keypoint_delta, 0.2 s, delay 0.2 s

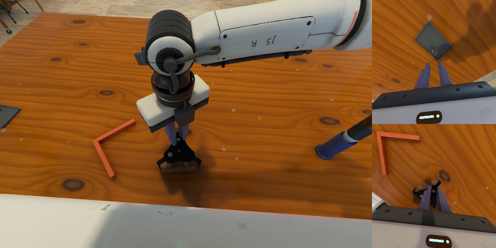R -22 384 209, -1 100 2, 84 -1 55, 19. L -659 389 371, -7 96 25, -76 12 -64, 26. Base. Head 4 57. Camera 453, 0 84 55, 100 0 0

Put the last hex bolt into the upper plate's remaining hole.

R500485501495501497505501503 L500500500
